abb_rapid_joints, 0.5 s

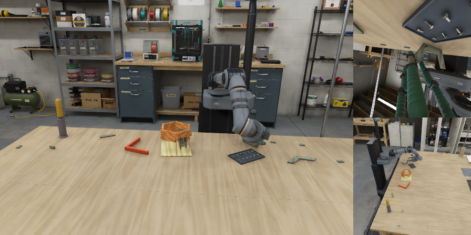R joints 9 -20 69 72 -1 114 -68, 441 193 72, -75 47 -47, 3 -68 -73, 44. Torso joints 681. Base. Camera 1678 -116 595, -94 -9 -33, -10 100 0
MoveAbsJ [9.4,-19.6,69.1,71.8,-1.1,114.0,-68.2], vmax, fine, tool0;
g_MoveTo 44.3;
Set_torso [681.1];
Set_base [0.0,0.0,0.0];

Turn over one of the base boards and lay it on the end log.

MoveAbsJ [3.9,-26.5,57.0,77.2,-9.7,101.3,-50.7], vmax, fine, tool0;
